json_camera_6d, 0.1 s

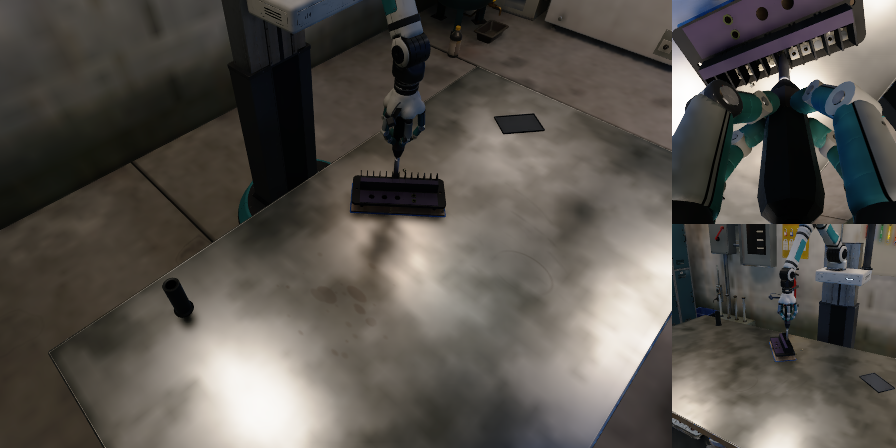R 174 -235 1199, 2 64 77, -19 -75 63, 27, tips 0 -19 146, 20 -6 146, 12 19 146, -13 18 146, -19 -5 145. Base. Camera 973, -1 -65 -76
{"arm": {"position": [0.174, -0.235, 1.199], "rotation": [-0.981, 0.157, -0.112, -0.192, -0.752, 0.630], "gripper": 0.027, "thumb": [0.000, -0.019, 0.146], "index": [0.020, -0.006, 0.146], "middle": [0.012, 0.019, 0.146], "ring": [-0.013, 0.018, 0.146], "little": [-0.019, -0.005, 0.145]}, "base": [0.000, 0.000, 0.000]}

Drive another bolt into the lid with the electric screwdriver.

{"arm": {"position": [0.173, -0.234, 1.201], "rotation": [-0.981, 0.156, -0.112, -0.192, -0.752, 0.630], "gripper": 0.012, "thumb": [0.003, -0.001, 0.135], "index": [-0.012, 0.013, 0.118], "middle": [-0.009, -0.013, 0.118], "ring": [0.015, -0.008, 0.119], "little": [0.005, -0.001, 0.131]}, "base": [0.000, 0.000, 0.000]}
